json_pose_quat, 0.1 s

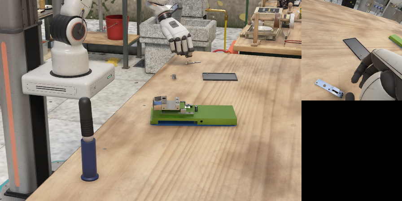R 430 447 799, 14 15 -98, 73 -68 0, 14, tips 24 41 154, 25 91 156, 9 62 105, -14 57 93, -30 56 84. Base. Camera 955 -1794 1415, -28 90 -34, 96 29 0
{"arm": {"position": [0.430, 0.447, 0.799], "rotation": [0.039, -0.912, -0.396, -0.094], "gripper": 0.014, "thumb": [0.024, 0.041, 0.154], "index": [0.025, 0.091, 0.156], "middle": [0.009, 0.062, 0.105], "ring": [-0.014, 0.057, 0.093], "little": [-0.030, 0.056, 0.084]}, "base": [0.000, 0.000, 0.000]}

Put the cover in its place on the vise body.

{"arm": {"position": [0.441, 0.465, 0.781], "rotation": [0.038, -0.915, -0.390, -0.097], "index": [0.024, 0.091, 0.156], "ring": [-0.014, 0.057, 0.094]}}
